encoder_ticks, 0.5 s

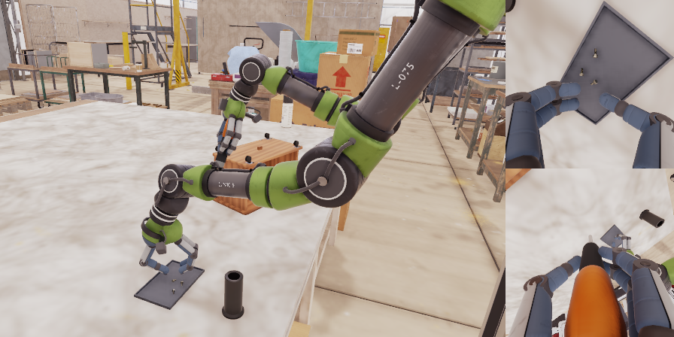R joints -15 25 87 -6 -82 -123, 647 -16 252, -1 46 -89, -82 50 27, 19, tips 0 -18 145, 12 20 146, -12 17 147. L joints 2 19 60 -19 -58 -137, 589 251 23, -17 -13 -98, 77 60 -21, 23, tips 0 21 130, 12 -19 131, -12 -20 131. Torso joints 716. Base. Camera 69 776 565, 48 -80 -35, -85 -53 4
1875,2336,3040,1975,1119,646,19,0,-18,145,12,20,146,-12,17,147,2070,2268,2734,1830,1390,488,23,0,21,130,12,-19,131,-12,-20,131,716,0,0,2048

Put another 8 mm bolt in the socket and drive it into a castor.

1875,2337,3041,1975,1117,646,5,0,1,137,12,2,138,-12,1,141,2076,2266,2717,1855,1428,431,11,0,13,128,12,-13,130,-12,-13,130,716,0,0,2048
